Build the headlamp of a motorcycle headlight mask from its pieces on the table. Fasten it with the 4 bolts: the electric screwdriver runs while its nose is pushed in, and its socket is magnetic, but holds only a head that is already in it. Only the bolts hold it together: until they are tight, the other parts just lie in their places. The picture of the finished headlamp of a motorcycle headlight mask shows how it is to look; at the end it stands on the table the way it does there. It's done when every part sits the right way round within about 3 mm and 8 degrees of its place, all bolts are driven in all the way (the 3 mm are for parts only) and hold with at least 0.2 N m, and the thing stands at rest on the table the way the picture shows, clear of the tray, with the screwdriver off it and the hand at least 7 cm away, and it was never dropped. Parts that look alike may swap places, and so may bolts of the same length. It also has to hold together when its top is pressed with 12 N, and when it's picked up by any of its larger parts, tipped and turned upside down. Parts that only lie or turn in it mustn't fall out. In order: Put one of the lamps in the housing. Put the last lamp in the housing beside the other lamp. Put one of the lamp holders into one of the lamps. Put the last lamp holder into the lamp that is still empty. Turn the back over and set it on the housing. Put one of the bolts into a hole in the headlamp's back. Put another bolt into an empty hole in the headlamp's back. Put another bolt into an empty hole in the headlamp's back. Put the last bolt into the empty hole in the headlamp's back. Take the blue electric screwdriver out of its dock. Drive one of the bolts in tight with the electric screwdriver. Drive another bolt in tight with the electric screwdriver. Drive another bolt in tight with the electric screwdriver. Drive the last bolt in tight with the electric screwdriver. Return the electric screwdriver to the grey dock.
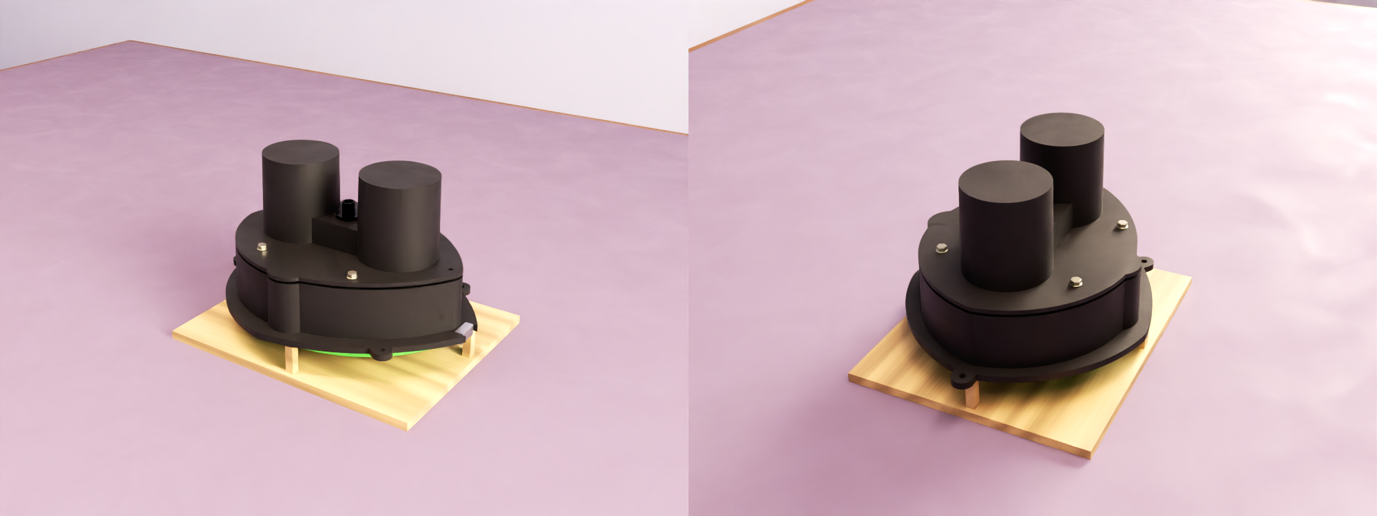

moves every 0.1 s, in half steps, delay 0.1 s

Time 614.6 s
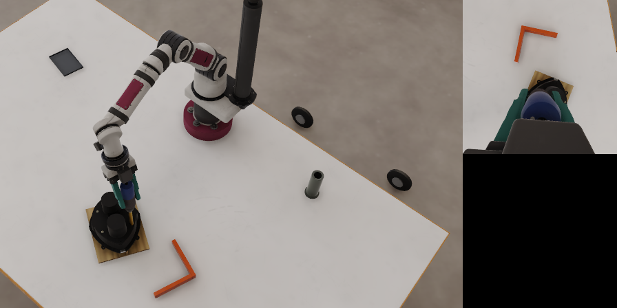C556 R459857451516595475419498441036

R501506502
R501506502
hold
R502508499
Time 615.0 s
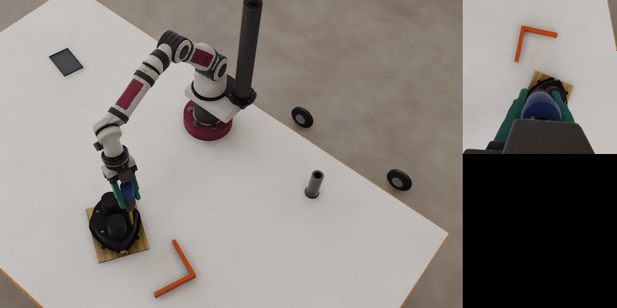C556 R459858451516595475419498441036

hold
hold
R500508500
hold
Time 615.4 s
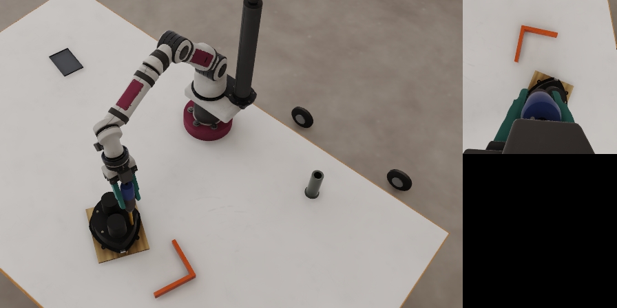C556 R459858451516595475419498441036

hold
hold
R503508501
hold
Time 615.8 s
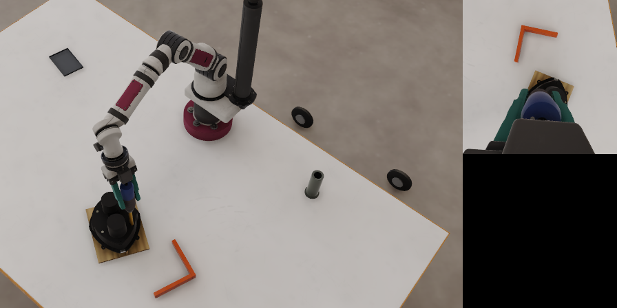C556 R459858451517595475419498441036

hold
hold
R502508499
hold
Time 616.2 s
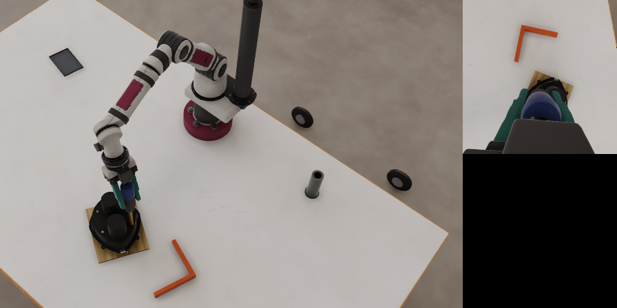C556 R459858451516595475419498441036

hold
hold
R501508502
hold
